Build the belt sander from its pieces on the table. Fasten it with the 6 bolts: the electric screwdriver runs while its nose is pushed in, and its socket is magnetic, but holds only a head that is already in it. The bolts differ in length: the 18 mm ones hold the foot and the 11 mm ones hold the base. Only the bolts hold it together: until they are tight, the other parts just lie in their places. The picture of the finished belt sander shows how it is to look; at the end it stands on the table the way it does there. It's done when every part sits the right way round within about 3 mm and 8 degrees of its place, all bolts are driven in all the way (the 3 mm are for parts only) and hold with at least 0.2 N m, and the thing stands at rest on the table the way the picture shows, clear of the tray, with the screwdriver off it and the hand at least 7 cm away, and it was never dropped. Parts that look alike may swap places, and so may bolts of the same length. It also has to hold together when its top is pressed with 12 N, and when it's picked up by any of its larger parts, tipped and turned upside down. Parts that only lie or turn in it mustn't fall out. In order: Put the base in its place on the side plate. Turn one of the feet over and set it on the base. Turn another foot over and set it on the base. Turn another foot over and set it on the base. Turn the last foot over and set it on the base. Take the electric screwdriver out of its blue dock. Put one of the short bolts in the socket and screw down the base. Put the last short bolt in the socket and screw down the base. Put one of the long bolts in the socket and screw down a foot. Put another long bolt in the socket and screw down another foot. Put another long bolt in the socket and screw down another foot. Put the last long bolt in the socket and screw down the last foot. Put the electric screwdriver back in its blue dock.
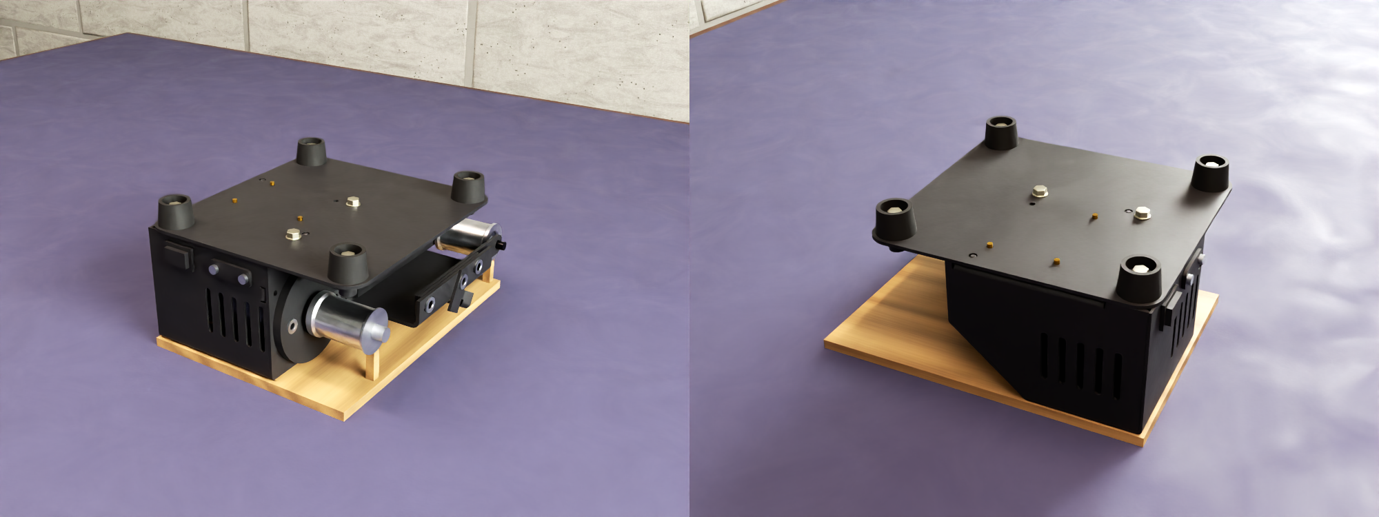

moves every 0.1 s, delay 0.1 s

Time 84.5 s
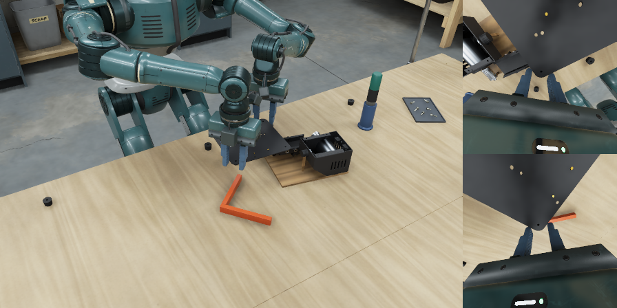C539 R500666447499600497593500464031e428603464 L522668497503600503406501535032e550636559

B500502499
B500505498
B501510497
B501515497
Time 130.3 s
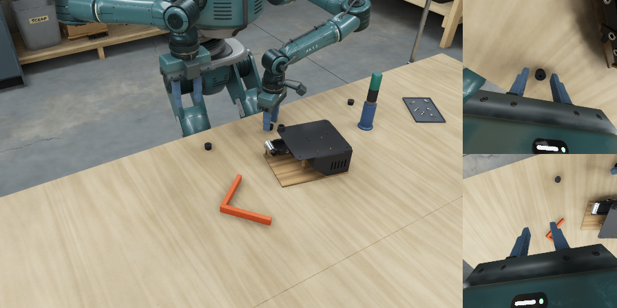C539 R473639475499600501587501549041e405591508 L529695529500600501450501414044e592619566

hold
L500500500500500500460
L500500500500500500460
L500500500500500500460
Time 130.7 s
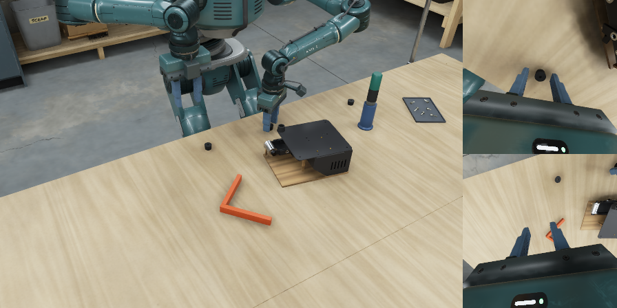C539 R473639475499600501587501549041e405591508 L529695529500600501450501414036e592619566

hold
hold
hold
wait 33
R503500502500499498500 L500498500
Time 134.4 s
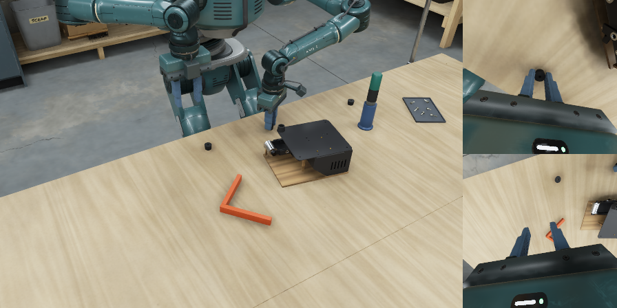C539 R473639475499600501587501549041e405591508 L529695529500600501450501414020e592619566

R507499504502498496504 L500495500
R513500508504497492500 L500490499499499501500
R521500512506496488500 L501485498498499503500
R529500517508494483500 L502480498497498507500
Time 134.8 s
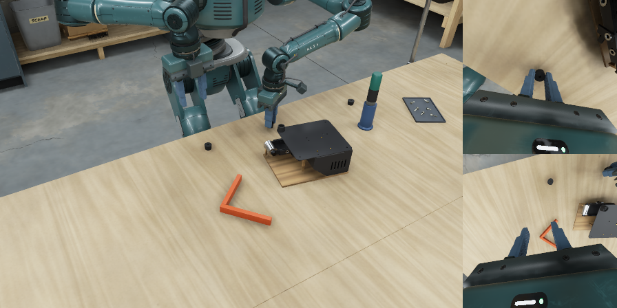C539 R478639479510599506584488553045e404592508 L529691528498600499450499413020e593617567

R535499520510492479500 L503475497495496511500
R539498522511491476500 L504471495492494516500
R540497524511492474500 L505469494490493520500
R541495525510492473500 L506469494490492523500
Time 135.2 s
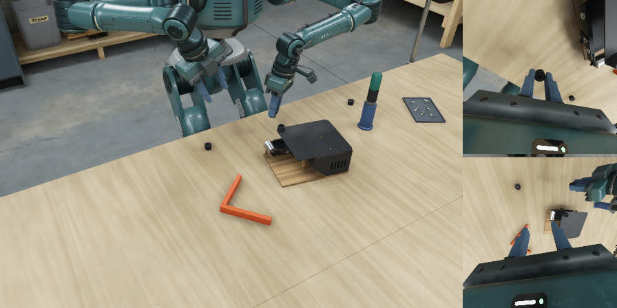C539 R494638488541588524567453558045e403597507 L531679526476596488460479411020e605617578

R540494524509492473500 L506469493490491526500e529508543
R539494523509493472500 L507468492490492527500
R537495522509494472500 L507467492490492527500
R537495521508495472500 L507466493491493528500
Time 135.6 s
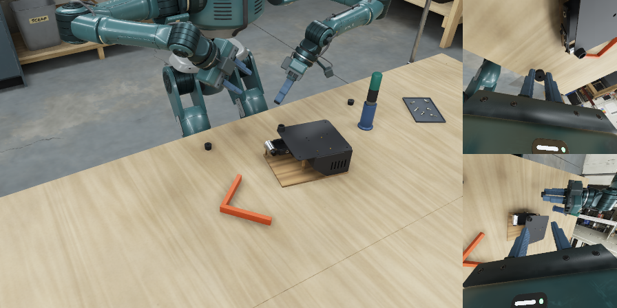C539 R511636498568561540536425555045e404604506 L534665523444577470485455412020e616621596

R538494521507495471500 L508465493492494528500
R538493521507496471500e513522492 L509465492492494529500
R535493519506497472500 L509465492492495529500
R531494517505498476500 L510465493493496529500
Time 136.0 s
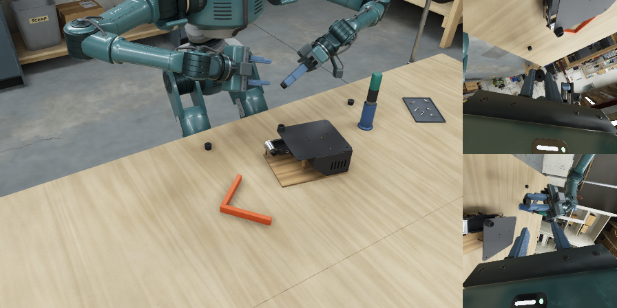C539 R527633506584525549497413548045e409614502 L538649520421544456515445418020e618630610

R525496514504499480500 L510466494494497528500
R518496511503500485500 L509470495494498524500
R511497508503501490500 L507475496495499520500
R506498504 L505481497497500515500
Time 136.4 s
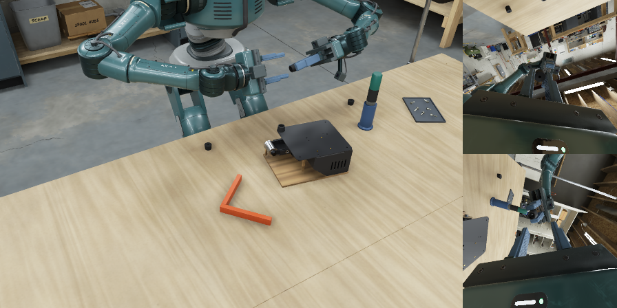C539 R535632511587503550477413544045e415624501 L542636518413510451537447423020e615641615

R502500502500500498500 L504488498498500511500
L502494499499500506500
hold
hold
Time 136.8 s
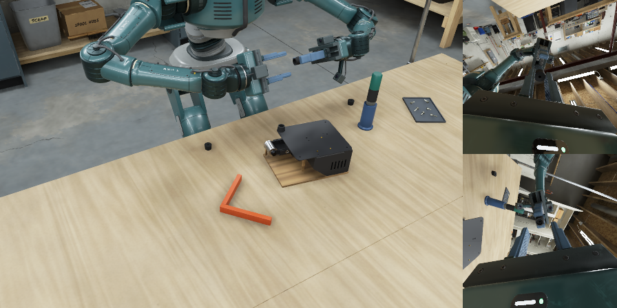C539 R536632512587501550476414544045e415625501 L543632517413500451542450424020e614645616

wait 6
R501500501
R502500502
R505500504
R507500506501500500500
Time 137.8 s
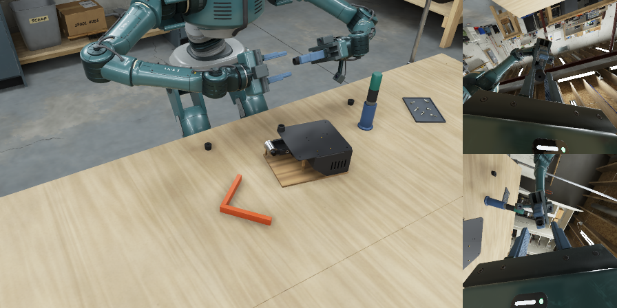C539 R537632512587501550476414544045e416625501 L543632517413501451542450424020e614645616

R509500508501500499500
R511500509
R511500508
R509500506
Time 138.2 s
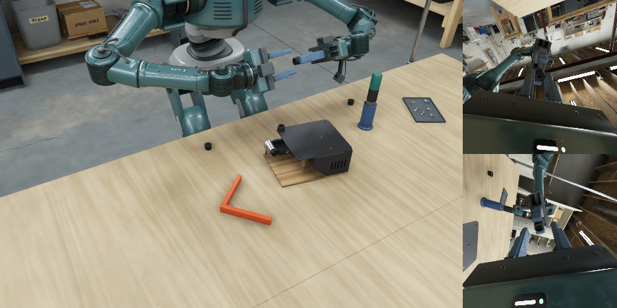C539 R541632516587500550475413543045e420627500 L543632517413500451542450424020e614645616

R506501504
R504501502
R503500501
hold
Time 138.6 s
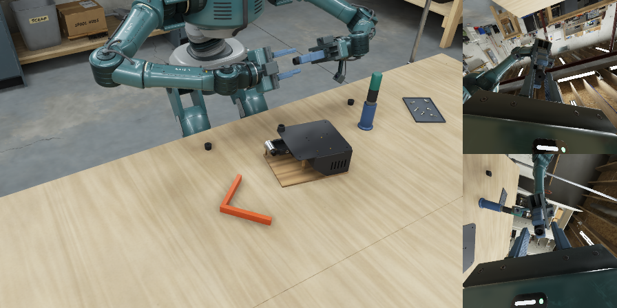C539 R543632517587500550475413543045e421627499 L543632517413500451542450424020e614645616

R500500500
R500500500500500500460
R500500500500500500460
R500500500500500500461
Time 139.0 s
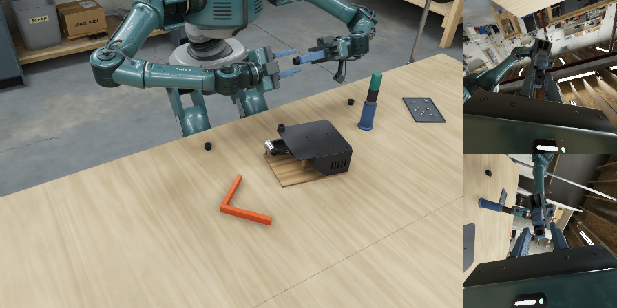C539 R543632517587500550475413543031e422627499 L543632517413500451542450424020e614645616

hold
L500500500
hold
hold
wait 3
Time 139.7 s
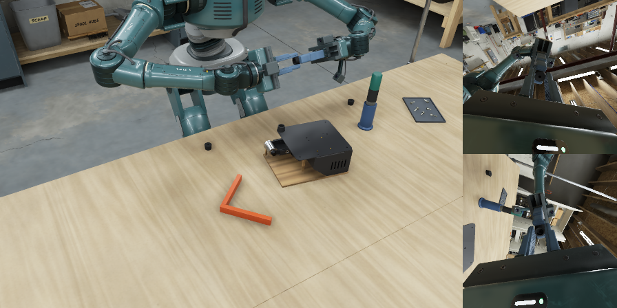C539 R543632517587500550475414544020e421627499 L543632517413500451542450424020e613645616

hold
L500501499500500500520
hold
L500501500
L498502502500500499500
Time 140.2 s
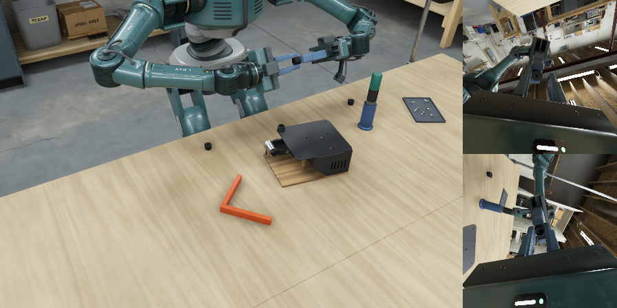C539 R543633518586500550475413543020e421627499 L544631517413499451543450425039e613645615

hold
hold
L498503502
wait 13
R500497496 L498503503
R499497495 L500503504
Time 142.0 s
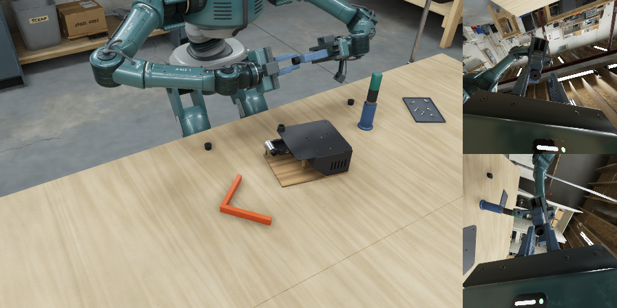C539 R543633518586501551475413543020e421627499 L544631517413499450544450425039e613645616

R497497494 L503503505
R494497491 L507503507
R490496489 L511503509501502499505
R488497486 L516503510
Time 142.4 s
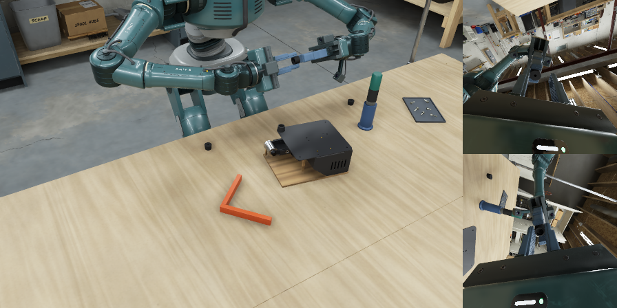C539 R541632516587500550475414544020e420627500 L546632518413500450543450425044e614645618

R491500494 L512500507
R496501497 L507500504
L505499502
R500501500 L502499501
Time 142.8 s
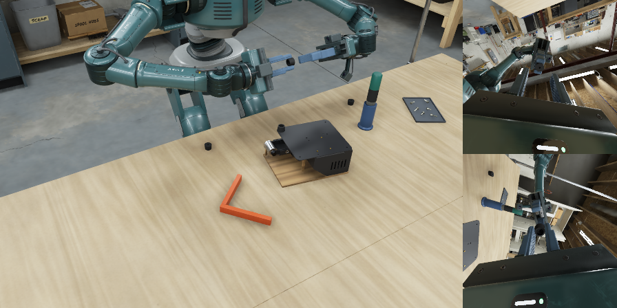C539 R539632514587500550475413543020e418626500 L550632521413500451542450424044e615644621

hold
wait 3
L500500500 B500501500
B500505500
B500511500
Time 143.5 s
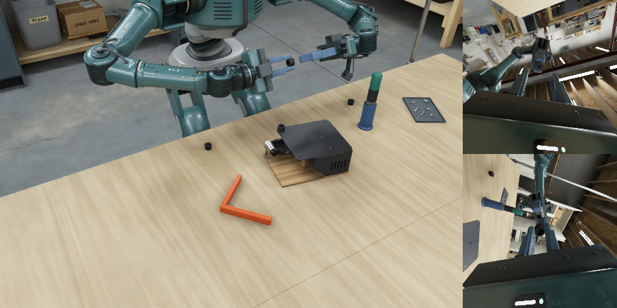C539 R539632514587500550475413543020e418627501 L550632521413500451542450424044e615644621

B500518500
B500523500
B500528500
B500531500
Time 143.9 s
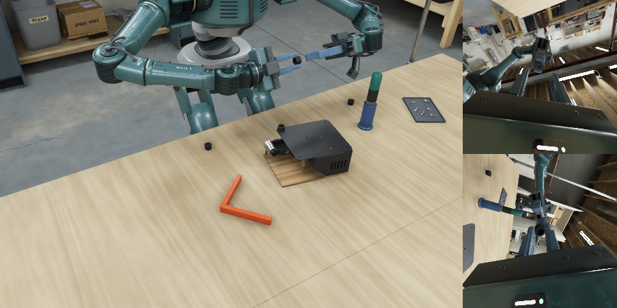C539 R546632519587500550475413543020e426627506 L557632525413500451542450424044e623644626

B501534500
B501535500
B500534500
B500532501
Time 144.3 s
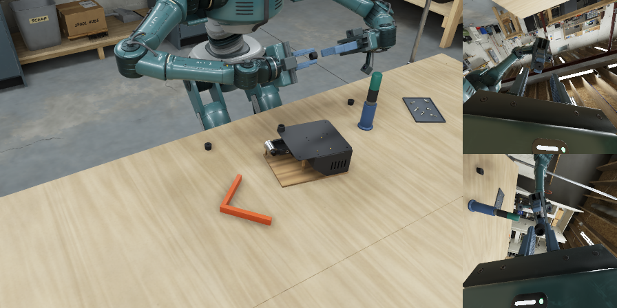C539 R559632526587500550475413543020e439627513 L570632532413500451542450424044e636644633

B500528501
B500524500
B500519500
B500513500
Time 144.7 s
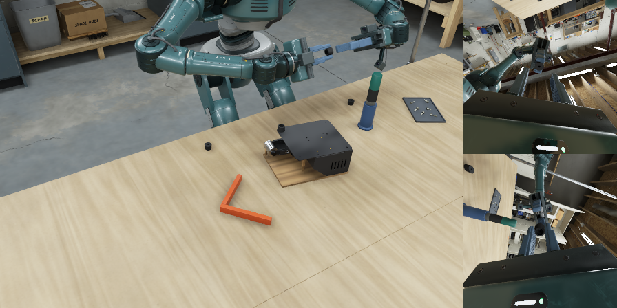C539 R569632532587500550475413543020e449627518 L580632538413500451542450424044e646644639

B500507500
hold
hold
hold
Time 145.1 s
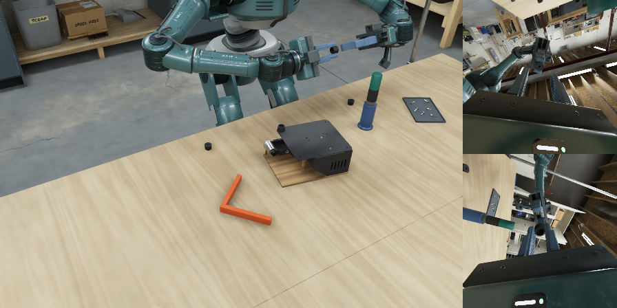C539 R572632533587500550475413543020e450627519 L583632540413500451542450424044e647644640

hold
hold
hold
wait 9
R501502497499500502500 L501503501501500498500
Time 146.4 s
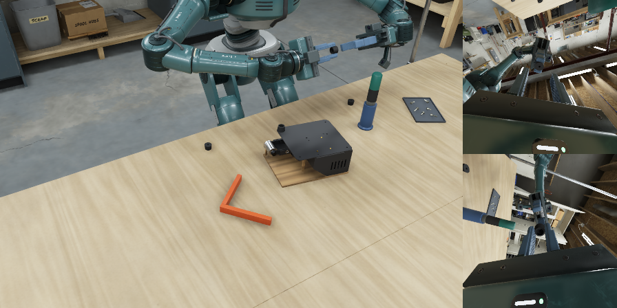C539 R572632533587500550475413543020e450627519 L583632540413500451542450424044e647644640

R502505493497500505500 L502507503502500495500
R503509488495500509500 L502513505504500490500
R504513483492500513500 L503519507505501485500
R505517476489500518500 L505525510507501480500
